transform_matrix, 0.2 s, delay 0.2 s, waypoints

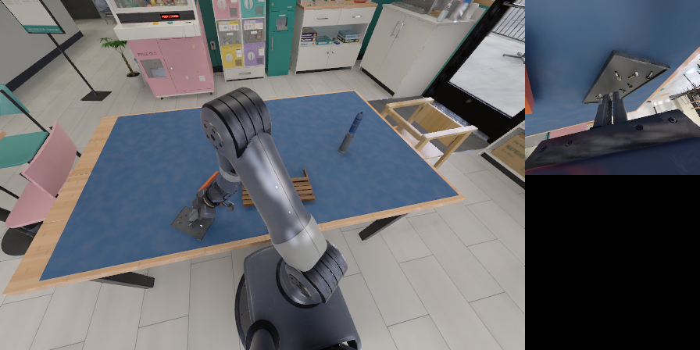R 351 353 26, -7 71 -70, -100 -9 0, 6. Base. Camera 14 139 687, 59 -12 -80, -20 -98 0
matrix: 0.059 -0.996 -0.066 0.351 -0.695 -0.088 0.714 0.353 -0.717 0.003 -0.698 0.026; gripper: 0.006
base: 0.000 0.000 0.000

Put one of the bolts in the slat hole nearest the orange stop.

matrix: -0.004 -0.981 -0.195 0.399 -0.866 -0.094 0.490 0.270 -0.499 0.171 -0.849 0.069; gripper: 0.005
